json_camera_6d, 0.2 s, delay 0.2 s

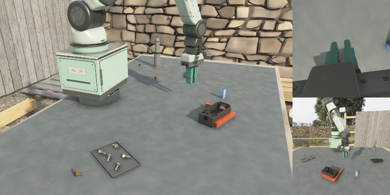R 199 -76 1111, 1 92 40, 76 -27 59, 14. Camera 476, -1 -92 -40
{"arm": {"position": [0.199, -0.076, 1.111], "rotation": [-0.650, -0.296, 0.700, 0.759, -0.265, 0.594], "gripper": 0.014}}

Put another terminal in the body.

{"arm": {"position": [0.156, -0.112, 1.189], "rotation": [-0.626, -0.301, 0.720, 0.780, -0.256, 0.571], "gripper": 0.014}}
